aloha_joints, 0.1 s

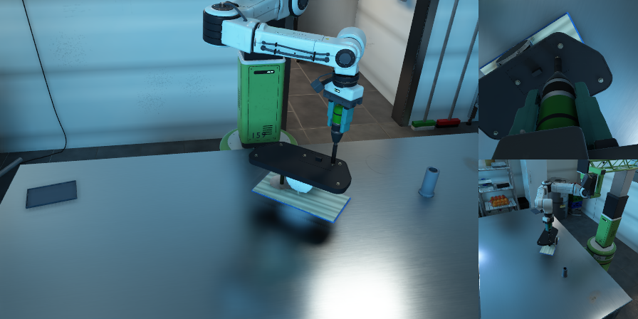R joints 46 90 -94 110 -91 86 125, 733 65 269, 0 0 -100, 87 49 0, 36. Torso joints 479. Base. Camera 1739 -353 844, -83 12 -55, 14 99 0
[0.809, 1.573, -1.648, 1.924, -1.593, 1.495, 2.177, 0.38, 0.479, 0.000, 0.000, 0.000]

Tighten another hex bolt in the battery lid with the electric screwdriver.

[0.809, 1.568, -1.658, 1.923, -1.604, 1.491, 2.178, 0.00, 0.479, 0.000, 0.000, 0.000]
